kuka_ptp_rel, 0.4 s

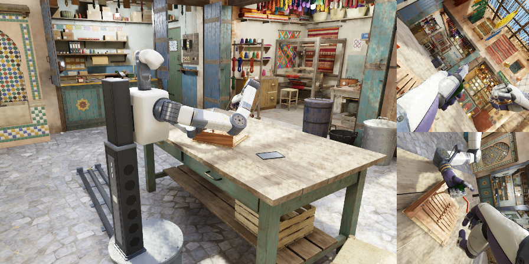R joints 71 27 -35 73 88 -91 -83, 658 -140 243, 47 17 -86, -34 94 0, 1, tips 17 35 106, 18 59 108, 6 43 74, -10 40 66, -21 39 60. L joints 67 25 -103 104 132 79 19, 592 -35 189, 61 -76 23, -74 -65 -19, 0, tips 67 -94 79, 21 -44 86, 5 -36 78, -11 -32 73, -28 -42 76. Torso joints 590. Base. Camera -670 -1299 609, 62 73 -28, 76 -64 -1

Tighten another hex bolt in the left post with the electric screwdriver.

R: GRIP(1.3)
L: PTP_REL {A1 -0.03, A2 -0.01, A3 -0.01, A4 -0.05, A5 -0.04, A6 -0.01, A7 0.04}
